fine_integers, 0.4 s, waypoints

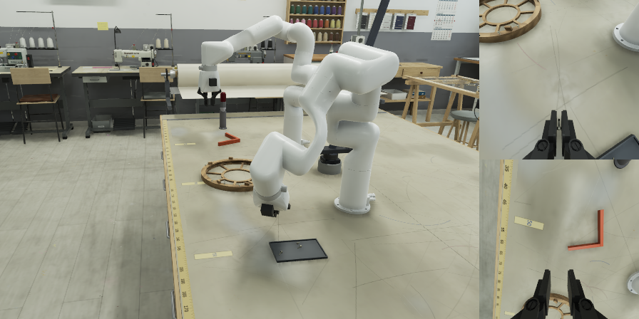R 469 -431 231, 0 0 -100, -97 -25 0, 24. L 392 442 75, -30 -57 -77, -88 47 0, 6. Camera 728 1462 645, -20 -91 -35, -98 21 2
46919,-43095,23069,-24839,19166,-25,2405,39184,44157,7503,12852,-21478,4721,612

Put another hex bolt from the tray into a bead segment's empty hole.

46915,-43096,23068,-24836,19163,-21,2404,42775,29759,8896,11278,-25213,2408,28
